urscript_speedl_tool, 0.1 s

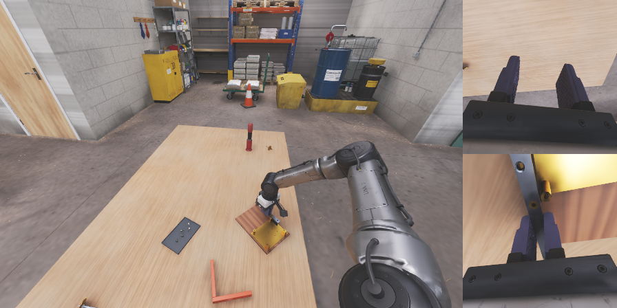R 166 709 548, -1 100 0, -80 -1 -60, 14. L -370 467 -184, 0 100 0, -45 0 -90, 50. Base. Head -64 35. Camera 752, 0 57 82, 100 0 0

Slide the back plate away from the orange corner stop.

speedl(in_tool([0.020, -0.092, 0.001, 0.02, 0.02, 0.14]), a=5) # right
rq_move(254) # right
speedl(in_tool([0.000, 0.000, 0.000, 0.00, 0.00, 0.00]), a=5) # left
rq_move(119) # left
set_base([0.000, 0.000, 0.00])
set_head([0.00, 0.00])
